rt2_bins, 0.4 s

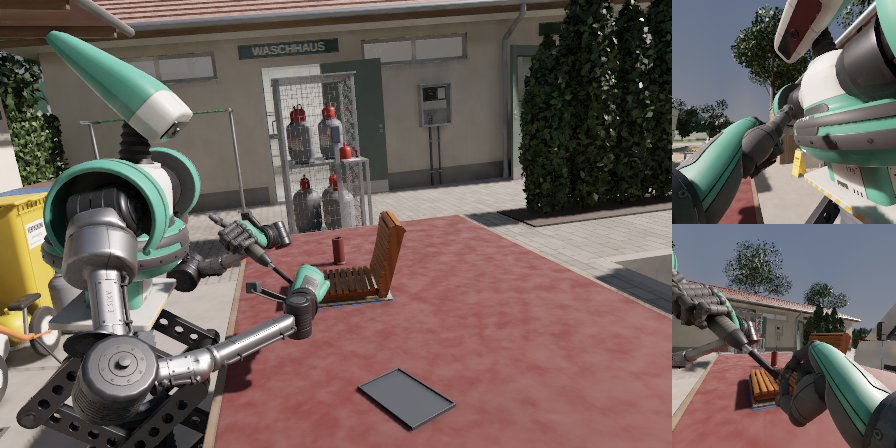R 376 -18 102, -19 84 -51, 54 53 65, 0, tips 18 41 106, 19 53 108, 6 45 63, -10 43 56, -22 42 51. L 198 35 201, -77 -53 -35, -9 64 -77, 0, tips 66 -95 79, 22 -43 76, 5 -38 74, -11 -35 72, -28 -42 75. Base. Camera 358 -1040 481, 12 97 -22, 99 -14 -9

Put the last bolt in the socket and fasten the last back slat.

0 128 129 130 128 128 128 255 128 128 128 128 128 128 128 128 128 128 128 128 128 128 128 128 128 128 128 128 128 255 128 128 128 128 128 128 128 128 128 128 128 128 128 128 128 128 128 128
